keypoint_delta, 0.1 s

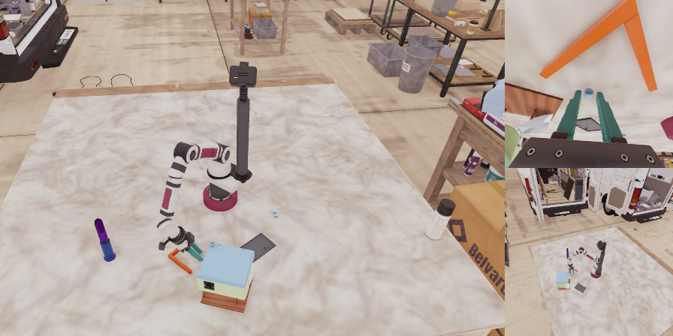R -178 1269 990, 49 86 9, -17 -1 98, 29. Camera 1292, 2 63 78, 100 -3 0

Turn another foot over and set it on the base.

R500501500
